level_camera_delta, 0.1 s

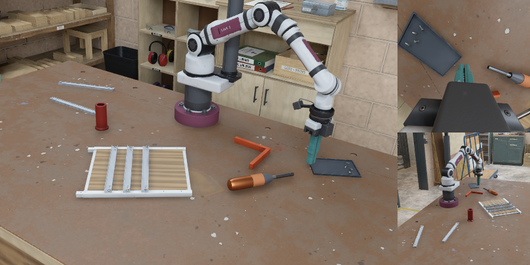R 382 641 1105, -1 100 0, -80 0 -60, 2. Camera 690, 3 46 89, 100 -6 0

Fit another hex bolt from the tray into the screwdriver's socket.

R493498495500471500498
